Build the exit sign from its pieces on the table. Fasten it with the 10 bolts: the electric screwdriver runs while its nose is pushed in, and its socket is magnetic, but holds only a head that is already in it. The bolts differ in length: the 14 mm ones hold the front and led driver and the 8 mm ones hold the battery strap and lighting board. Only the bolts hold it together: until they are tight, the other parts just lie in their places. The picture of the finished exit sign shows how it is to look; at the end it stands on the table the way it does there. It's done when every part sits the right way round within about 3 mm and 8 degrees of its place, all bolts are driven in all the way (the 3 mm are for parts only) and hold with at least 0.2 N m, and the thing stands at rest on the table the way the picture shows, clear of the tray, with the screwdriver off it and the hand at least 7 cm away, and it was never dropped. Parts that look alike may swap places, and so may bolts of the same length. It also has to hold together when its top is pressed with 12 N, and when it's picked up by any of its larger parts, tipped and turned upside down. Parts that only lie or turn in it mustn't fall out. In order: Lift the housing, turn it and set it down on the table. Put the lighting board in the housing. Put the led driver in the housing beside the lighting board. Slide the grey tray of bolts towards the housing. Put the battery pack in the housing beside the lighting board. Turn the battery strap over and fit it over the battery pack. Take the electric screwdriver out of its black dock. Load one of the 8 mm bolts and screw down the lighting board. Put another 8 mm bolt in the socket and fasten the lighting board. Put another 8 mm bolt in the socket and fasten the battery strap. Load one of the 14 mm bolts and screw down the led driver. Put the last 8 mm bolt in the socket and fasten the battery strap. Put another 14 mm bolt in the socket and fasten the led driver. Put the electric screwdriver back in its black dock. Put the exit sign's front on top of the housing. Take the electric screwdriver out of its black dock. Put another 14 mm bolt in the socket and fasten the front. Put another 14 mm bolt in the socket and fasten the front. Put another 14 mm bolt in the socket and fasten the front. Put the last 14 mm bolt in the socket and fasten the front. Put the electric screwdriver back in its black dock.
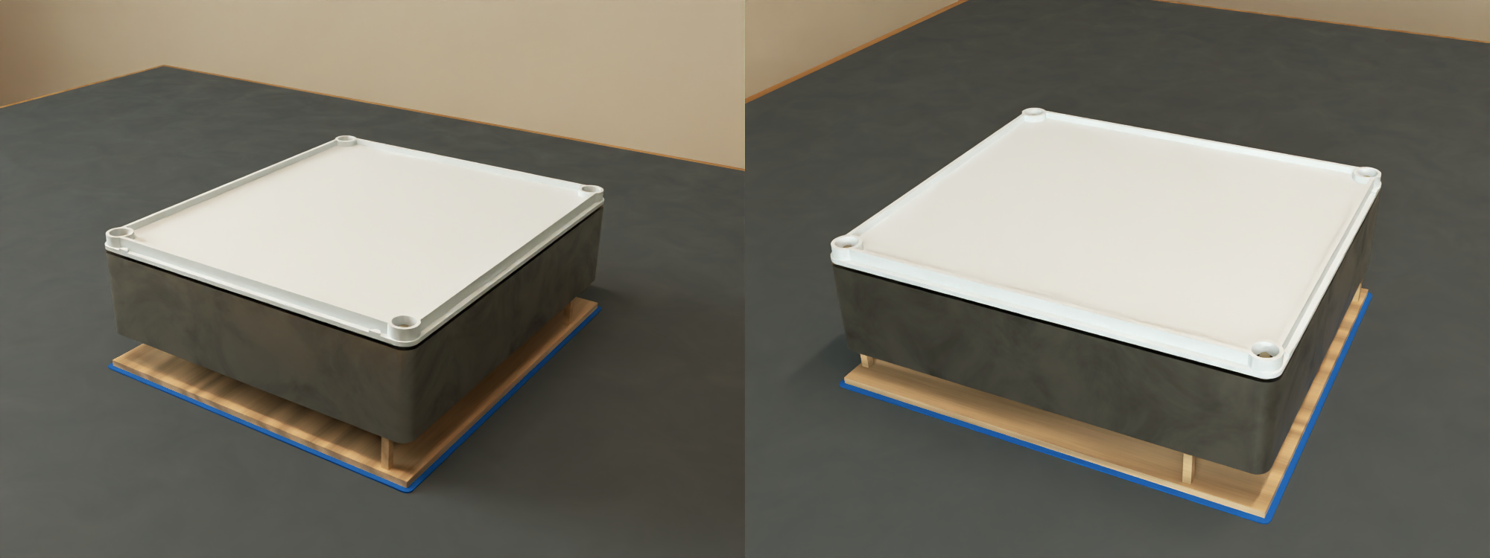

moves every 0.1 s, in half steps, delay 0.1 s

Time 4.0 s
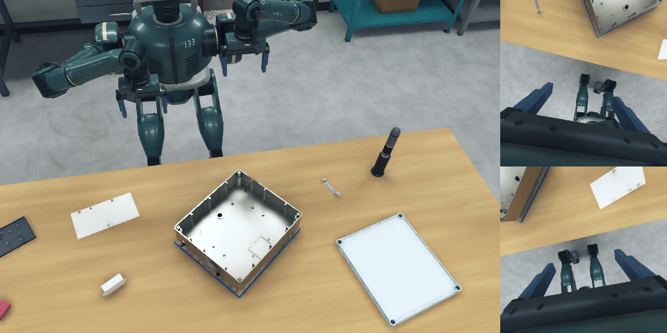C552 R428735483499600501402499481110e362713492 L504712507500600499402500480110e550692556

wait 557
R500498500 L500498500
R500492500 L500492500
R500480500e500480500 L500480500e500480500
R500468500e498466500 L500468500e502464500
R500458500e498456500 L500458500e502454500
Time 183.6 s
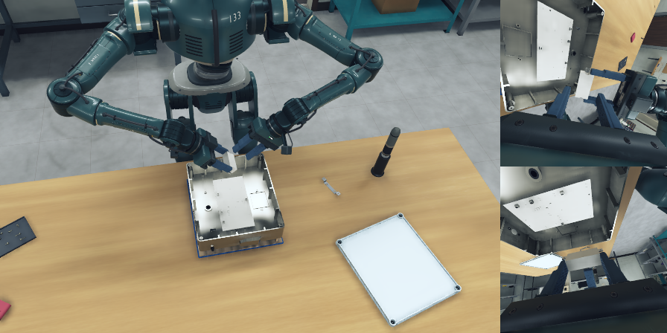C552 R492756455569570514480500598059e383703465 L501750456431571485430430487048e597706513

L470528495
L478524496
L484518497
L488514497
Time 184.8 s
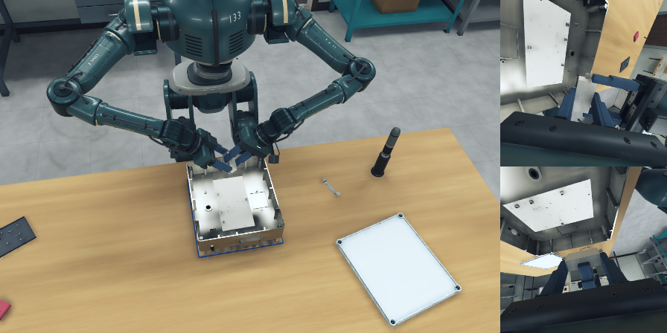C552 R492756455570570514480500598059e383703465 L494757454431571485430430487029e592711507

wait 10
R500500500500500500515
R500500500500500500512
hold
hold
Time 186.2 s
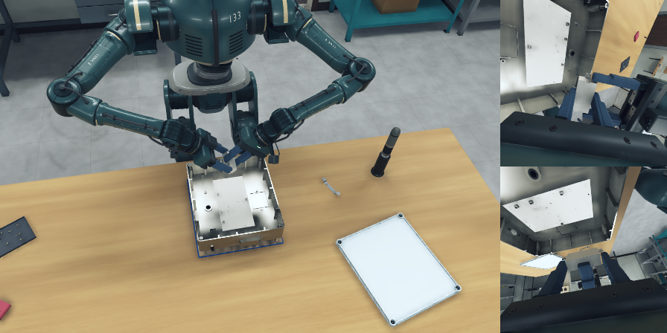C552 R492756455569570515480499598064e383703465 L494757455431571486430430486029e592711507

hold
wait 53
R490490499
R476476496
R457460490498500500500
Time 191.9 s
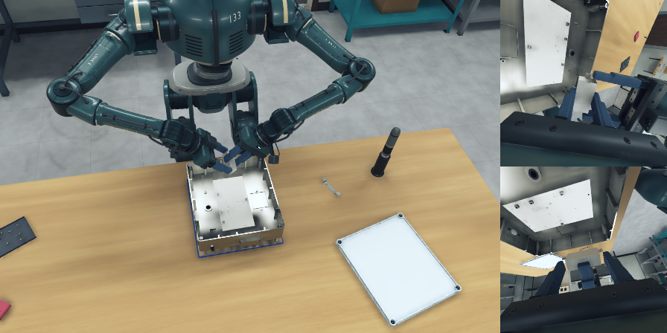C552 R492755455569570515480499598071e382703465 L494757454431571486430430486029e592711507

R441448488496496500497
R436452492490488503507
R440468498483480506504
R447484503477474510500 L510510503
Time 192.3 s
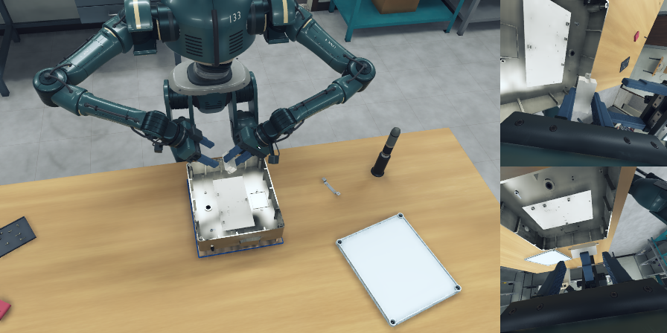C552 R480746453569571514477503597068e373698471 L493757455431571486430430486029e592711507

R453494504475472510505 L520524506
R457498504475470510500 L515534507501500490500
R459500504477470510500 L497534510504500476500
R461500504477470510500 L475526510507500467500
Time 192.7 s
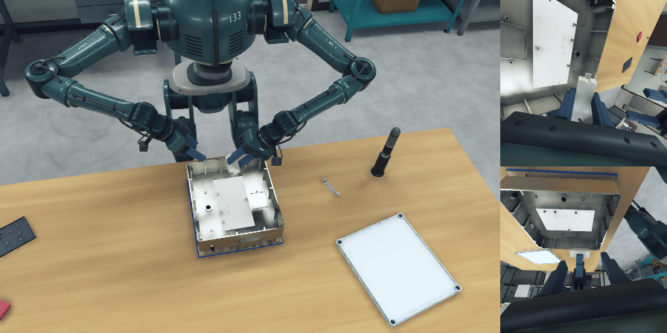C552 R471744454562577514460516590063e368696475 L496761455432571486430430486029e592712509

R461500504477472510500 L461516510507500465500e448474433
R461500504477470510500 L457508508507500465500
R459500504479470510503 L455506508508498463500
R459500504481468510500e487486515 L455508508508498463500
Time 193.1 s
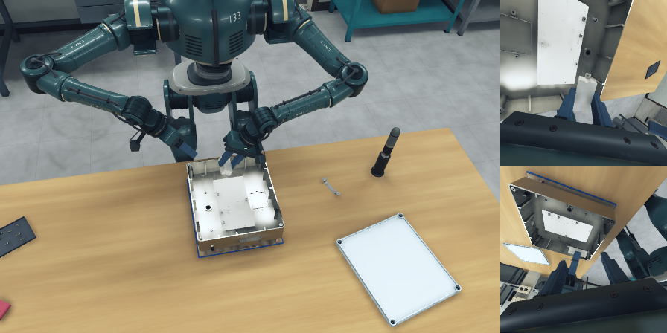C552 R462744455552585512438528573063e364694478 L489766458453588490414452483029e582707496

R459500504481468510497 L455508508508500463500
R459500506481468510500 L457506506508500463500
R459502506483468510500 L455508508507500465500
R459498504483468510500 L459516504507500469500
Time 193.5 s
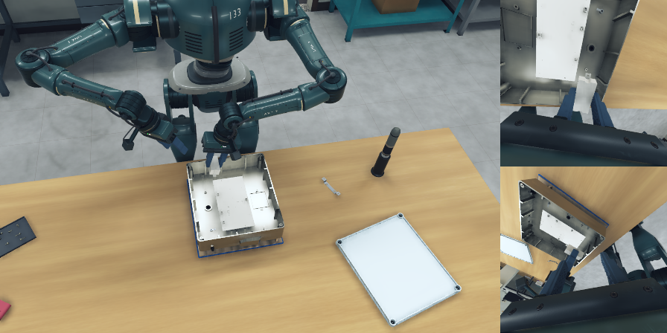C552 R453744456543590511421532552060e361692481 L480768459479598495404478480029e563702483

R459498504483468510500 L465534505507500471500
R459498504485466511500 L478550502504500480500
R457498504487466513500 L490562501
R459498504487466513500 L498568502
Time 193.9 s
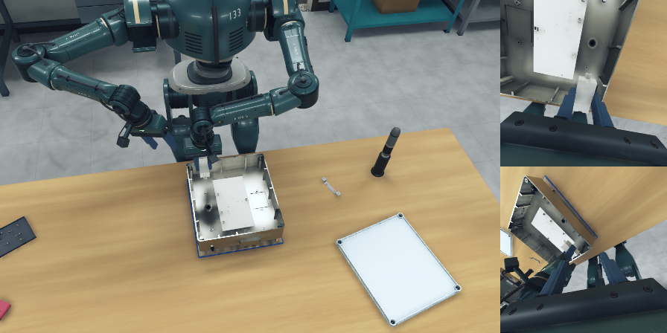C552 R444743456534594509409530528060e358690485 L472774460499600500402499480029e544703478

R461498506487466511500 L500566502
R459498506489466511500 L498554500
R459500504489464513500 L500540500e494518499
R459500504489464513500e491498515 L500522500
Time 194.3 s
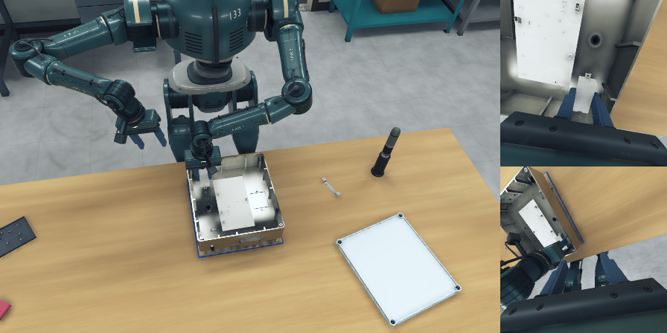C552 R435743458524597507403524501060e356689489 L472788460499600500402499480029e542711480

R459500504491464513500
R459498504493466513500
R459502506493466511500
R457498504493464511500
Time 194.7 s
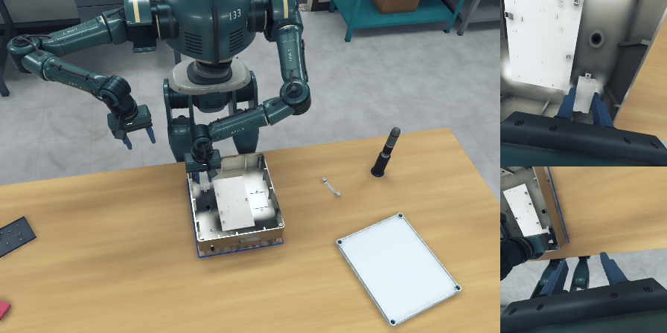C552 R427743458513599505404514474060e354689492 L472790460499600499402499480029e541711480

R457498506495464514500
R463498505495468514500
R470498501495474510500
R478498502497482508500
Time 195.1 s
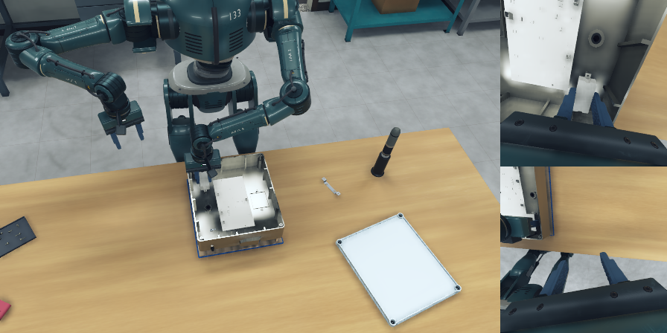C552 R418742459503600502413504450060e351689496 L472790460499600499402499480029e541711480

R486498501497488506500
R494498501
R498500500500498500500
hold
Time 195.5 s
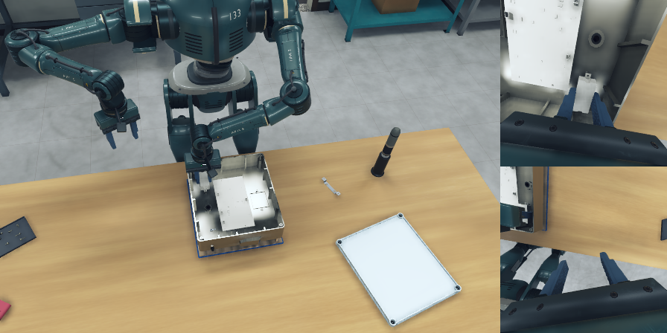C552 R415742459499600500419499442060e351688498 L472790460499600499402499480029e541711480

hold
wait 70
L500502500
L500506500500498498500
L500510502
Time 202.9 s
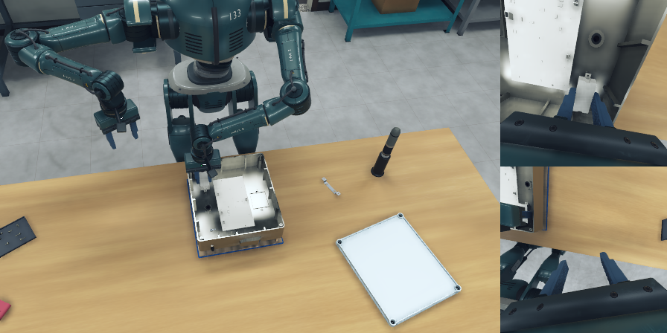C552 R415742459499600500419500441060e350688498 L472790460499600499402499480029e541711480

L500508502500500498500
L500508500
L500508498
L500506500
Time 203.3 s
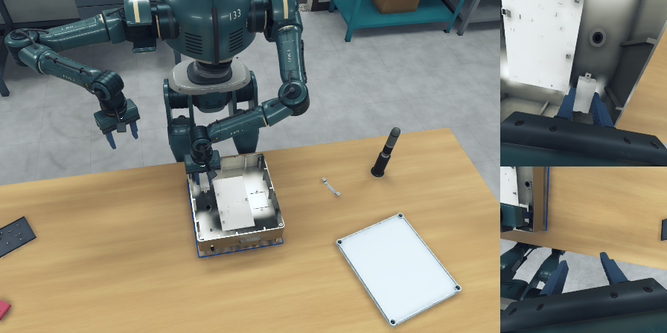C552 R415742459499600500419500441060e350688498 L472792460501600500402501479029e540712480

L500504500
hold
L500500500
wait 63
L500500500500500500515
L500500500500500500505
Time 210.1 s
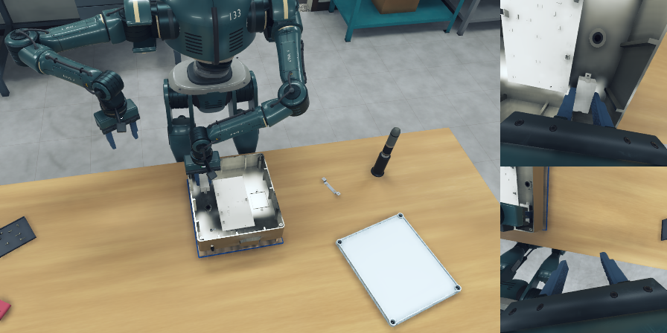C552 R415742459499600500419500441060e350688498 L472793460501600500402500479029e540712480

hold
L500488502
L502472502
L502450498
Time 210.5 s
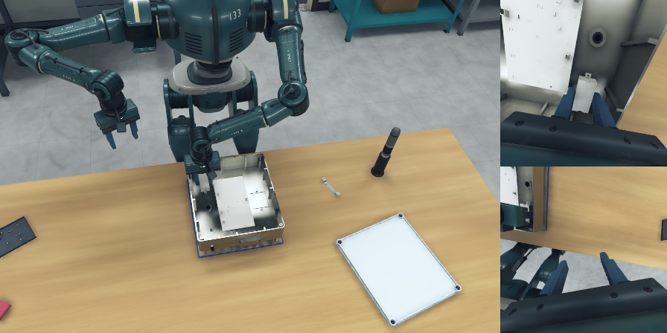C552 R415742459499600500419500441060e350688498 L472793460501600500402501479034e540712480

L500430498
L506416501
L516408503500502500512e527446492
L537418512500508500500
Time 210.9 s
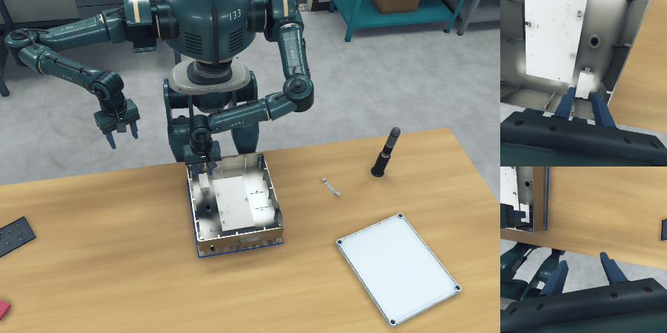C552 R415742459499600500419500441060e350688498 L473778460500600499402500479034e543705478

L560434524500512500521
L579452532502514500500
L589460532502516500526
L592464531500518500500
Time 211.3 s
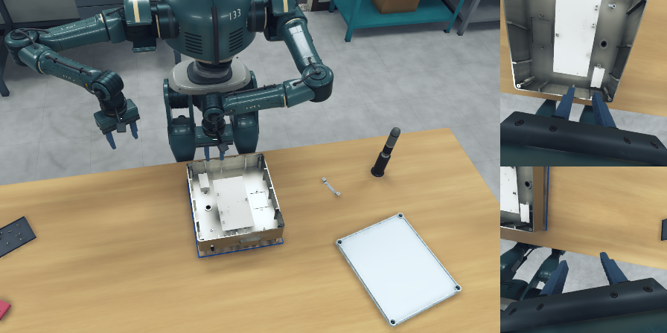C552 R415742459499600500419500441060e350688498 L484763465500600499401500486034e557696480

L591468533500518498500e588468542
Re500502500 L591470533502516498500
L591472535502516500500e585474556
L593472535502516500500
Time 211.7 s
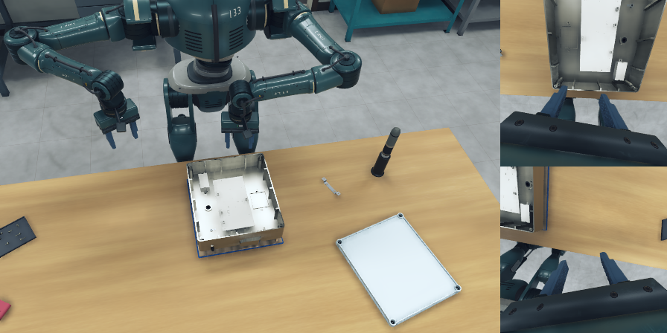C552 R415742459499600500419500441060e350687498 L503756471500600499400500499060e576690489

L595464535500518500500
L595466535500518498500
L592466531500516498500
L586466526502516500500
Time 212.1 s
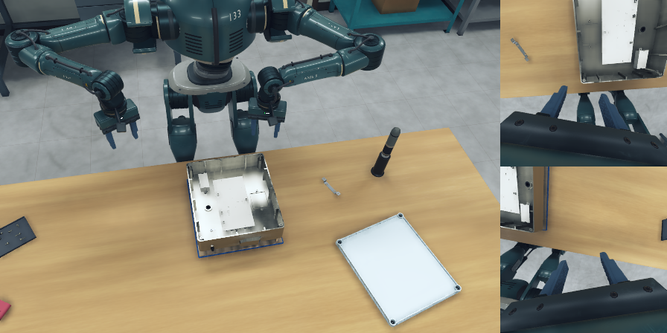C552 R415742459499600500419500441060e350689498 L523749479499600499401500512060e594686505

L578470525502514500500
L562478520500512498500e532488567
L543486512500508498500
L522494506
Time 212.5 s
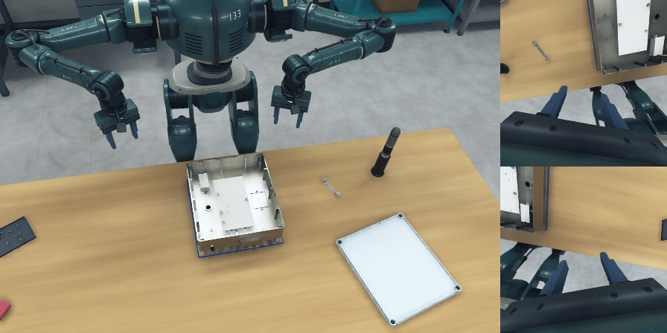C552 R415742459499600500419500441060e350689498 L540743484499600499402500522060e604684523

L508498503
hold
L500500500
hold
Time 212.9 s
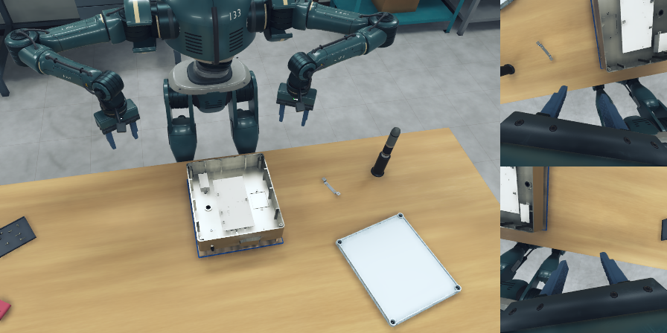C552 R415742459499600500419500441060e350689498 L542742485500600499403500523060e606683526

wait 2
R500500500500500500506
R490504495500496502500
R475514488497488506514
R454526478495478510500
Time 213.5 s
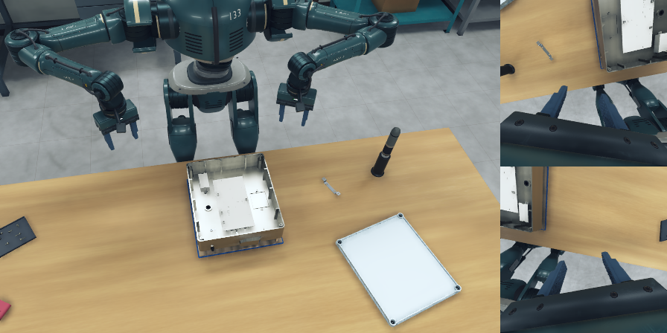C552 R414742459498600500420499440070e350689498 L542742485500600499403500523060e606683526

R435536466495468512519
R424542459495462516500
R418544456492460517516
R414544456492460517500
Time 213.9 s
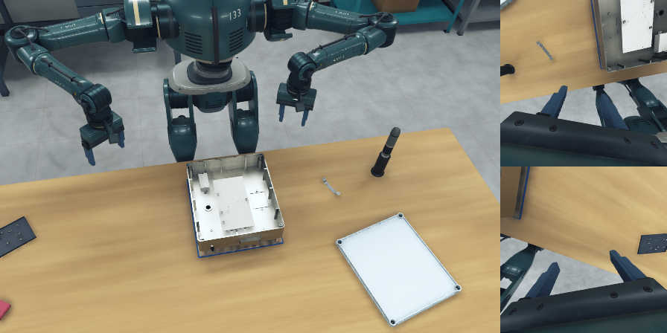C552 R402749453491599496435491425094e349689503 L542742485500600499403500523060e606683526

R412546456492460517507
R414544458494458520500
R418542458496458520500
R418540456498460520500
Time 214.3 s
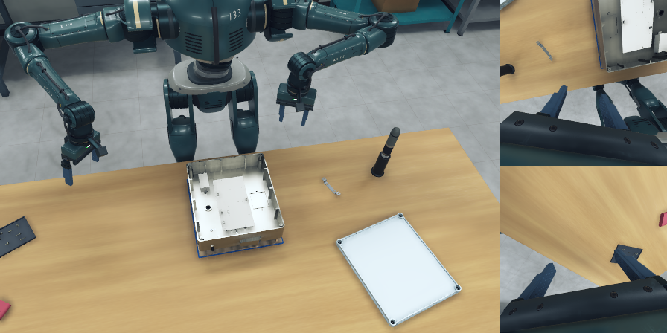C552 R382760442479597486466480408110e347690507 L542742485500600499403500523060e606683526

R414540456498460522500
R414542456498460524500
R414542456500462524500
R416542454500462524500
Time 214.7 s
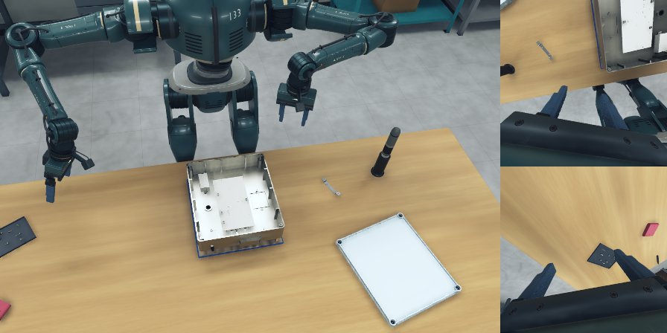C552 R366767434471593479493476403110e347691508 L542742485500600499403500523060e606683526

R418544454502462524500
R418544452504462524500
R418544450504464526500e513514467
R418544452504464526500
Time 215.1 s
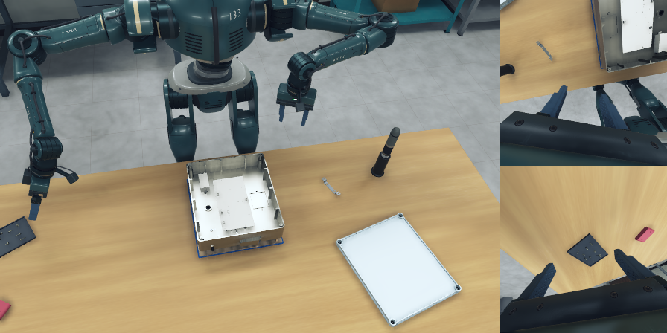C552 R348777425461588472524480405110e348694504 L542742485500600499403500523060e606683526

R420540452504464526500
R424542459506466527500
R431538459506470525500
R445530467504476520500
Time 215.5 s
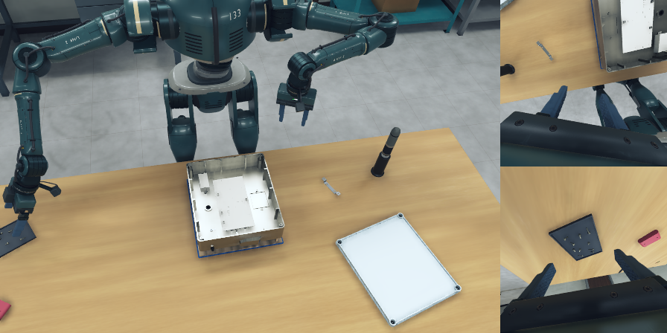C552 R329787415452580463553493416110e352698496 L542742485500600499403500523060e606683526

R460520476501484514500
R477510488499490508500
hold
hold
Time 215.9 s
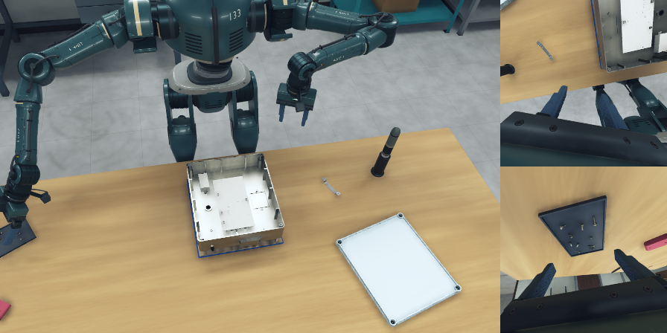C552 R322791411449576459562499422110e355702492 L542742485500600499403500523060e606683526

hold
hold
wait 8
R500504498
R500514498
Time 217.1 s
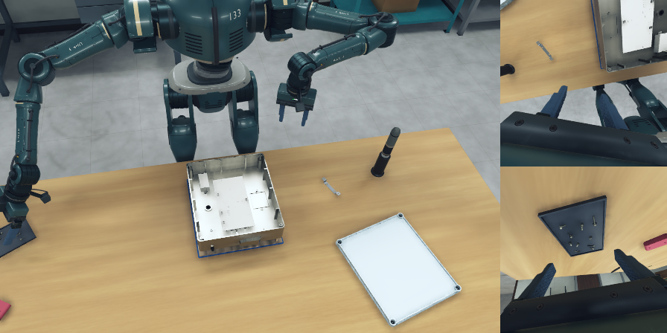C552 R322791411449576459562499422110e355702492 L542742485500600499403500523060e606683526

R502526498
R502534498
R504534496
R504526498
